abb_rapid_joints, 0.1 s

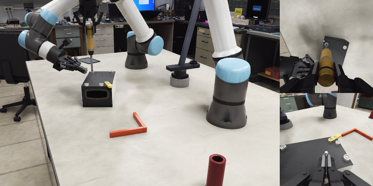R joints 13 37 79 64 44 29, 513 3 148, -70 57 -42, 63 77 -1, 2. L joints 41 18 75 93 90 -63, 441 -91 303, 0 0 -100, -97 24 0, 30. Camera 755 1112 471, -40 -84 -36, -91 42 1
T_ROB_R: MoveAbsJ [13.1,37.2,79.1,64.1,43.8,29.0], vmax, fine, tool0;
T_ROB_R: g_MoveTo 1.7;
T_ROB_L: MoveAbsJ [41.2,18.2,75.2,93.3,90.2,-63.0], vmax, fine, tool0;
T_ROB_L: g_MoveTo 29.6;

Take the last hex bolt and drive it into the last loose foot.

T_ROB_R: MoveAbsJ [14.3,37.9,81.0,66.7,42.0,29.5], vmax, fine, tool0;
T_ROB_R: g_MoveTo 0.0;
T_ROB_L: MoveAbsJ [41.2,18.2,75.3,93.4,90.2,-63.0], vmax, fine, tool0;
T_ROB_L: g_MoveTo 0.3;
